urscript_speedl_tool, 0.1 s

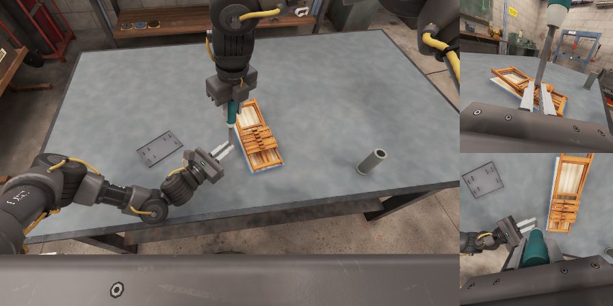R 3 424 390, -1 100 1, 82 0 57, 35. L -5 580 385, 71 0 71, 71 0 -71, 11. Base. Head 0 58. Camera 683, 0 85 53, 100 0 0

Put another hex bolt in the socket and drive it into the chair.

speedl(in_tool([0.000, 0.000, 0.000, 0.00, 0.00, 0.00]), a=5) # right
rq_move(255) # right
speedl(in_tool([-0.007, -0.023, -0.123, 0.00, -0.18, 0.19]), a=5) # left
rq_move(232) # left
set_base([0.000, 0.000, 0.00])
set_head([0.00, 0.00])
